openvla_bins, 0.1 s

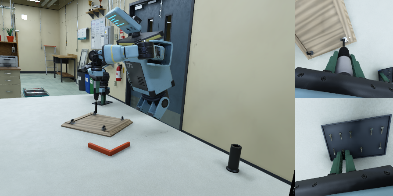R -351 38 1700, -6 98 20, 37 -16 91, 10. L -317 -49 1328, -5 98 20, -55 -20 81, 31. Base. Camera 419, 6 -98 -20

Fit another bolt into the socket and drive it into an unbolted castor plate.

128 128 128 128 128 128 23 128 129 128 128 128 128 1 128 128 128
